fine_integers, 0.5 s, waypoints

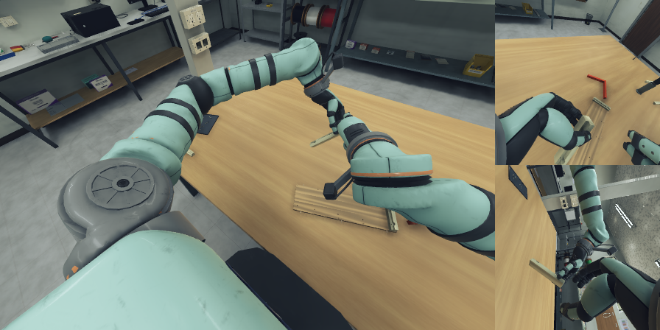R 468 74 289, 65 -7 -76, 53 75 39, 38, tips 13 14 104, 18 65 105, 4 64 105. L 528 116 246, -61 -61 -52, -78 30 55, 15, tips 13 -26 104, 18 -53 105, 4 -53 105. Base. Head 41 48. Camera 123 53 589, 40 44 -81, 65 -76 -9
46838,7409,28907,8865,22749,2337,3761,1280,1417,10410,1783,6464,10516,379,6413,10464,52791,11631,24609,14314,-15542,496,1484,1273,-2572,10433,1821,-5303,10528,372,-5331,10479,0,0,0,7122,8377

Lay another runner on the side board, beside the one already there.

48642,10377,27839,8282,22297,2571,3747,1292,1445,10411,1780,6472,10515,382,6369,10460,54711,8237,26477,15594,-13269,520,30,1372,-3625,10131,1732,-4568,10303,383,-4859,10297,1,2,0,7097,8377
